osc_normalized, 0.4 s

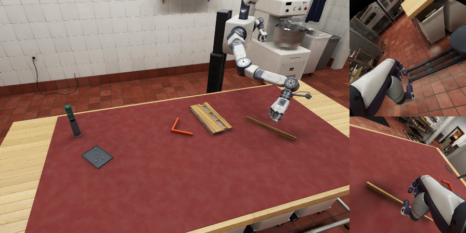R 526 -725 78, 0 -1 -100, -22 -97 1, 11, tips 18 29 106, 17 66 108, 6 44 74, -10 40 66, -21 39 60. L 117 733 92, -1 0 -100, -82 58 0, 17, tips 17 -24 106, 17 -70 108, 6 -43 74, -10 -40 66, -21 -39 59. Base. Camera 499 -1866 833, -41 69 -59, 86 50 0

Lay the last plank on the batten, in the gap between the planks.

[0.006, -0.004, -0.054, 0.000, 0.000, 0.014, 0.65, -0.006, -0.025, 0.000, -0.006, 0.025, 0.000, 0.000, 0.000, 0.000, 0.000, 0.000, 0.000, 0.000, 0.000, 0.000, 0.000, 0.000, 0.000, 0.000, 0.000, 0.000, 0.64, 0.000, 0.000, 0.000, 0.000, 0.000, 0.000, 0.000, 0.000, 0.000, 0.000, 0.000, 0.000, 0.000, 0.000, 0.000, 0.000, 0.000, 0.000]
